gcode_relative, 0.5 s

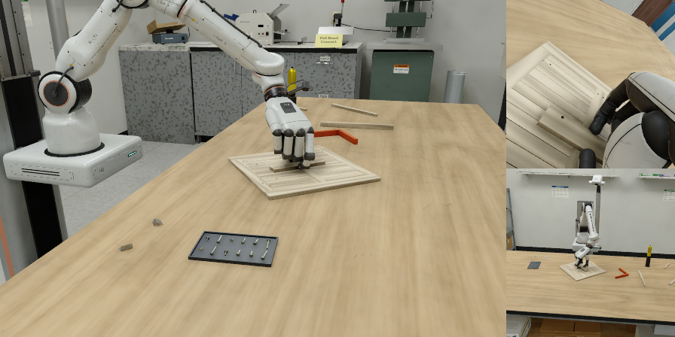R 734 54 769, 3 -3 -100, 63 -78 4, 12, tips 24 42 154, 25 88 156, 9 63 90, -14 59 80, -30 59 73. Base. Camera 941 -1023 1167, -28 90 -34, 96 29 -1

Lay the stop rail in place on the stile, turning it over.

G91 G1 X-0.1 Y0.5 Z10.9 A0.0 B0.0 C0.0 S0.0
M100 (thumb) 0.0 -1.0 0.1
M100 (middle) 0.0 1.8 -1.6
